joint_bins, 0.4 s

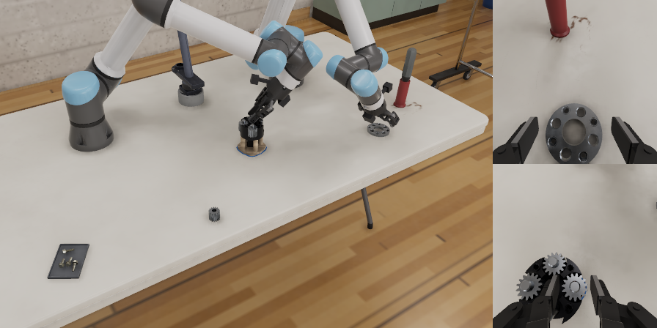R joints 47 37 73 73 99 -10, 374 51 119, -29 -55 -78, -87 50 -2, 40. L joints -5 23 117 132 129 -77, 546 480 51, -16 62 -77, 97 26 1, 85. Camera 1531 -727 985, -66 43 -61, 54 84 1

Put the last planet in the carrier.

127 124 122 118 128 128 118 128 128 128 128 128 128 255
